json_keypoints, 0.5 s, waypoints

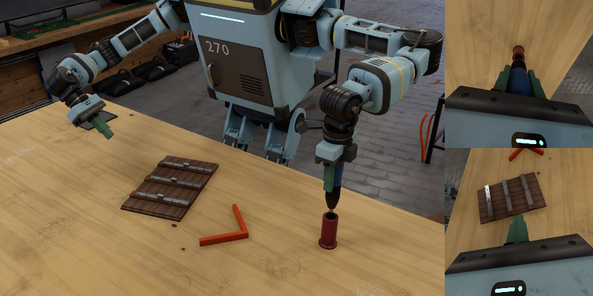R 522 -138 178, -18 68 -71, 97 26 0, 0. L 374 525 191, 0 0 -100, -100 0 0, 35. Base. Camera 1262 930 836, -66 -56 -50, -63 78 -3
{"right": {"points": [543.5, -220.1, 262.5, 512.3, -140.7, 177.5, 531.6, -135.6, 177.6]}, "left": {"points": [374.2, 524.7, 310.8, 346.1, 524.8, 190.9, 401.4, 524.5, 190.7]}, "base": [0.0, 0.0, 0.000]}

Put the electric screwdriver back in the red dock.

{"right": {"points": [543.3, -220.3, 262.6, 512.2, -140.9, 177.6, 531.5, -135.7, 177.7]}, "left": {"points": [374.6, 524.9, 299.8, 363.7, 525.3, 179.9, 384.1, 525.2, 179.7]}}
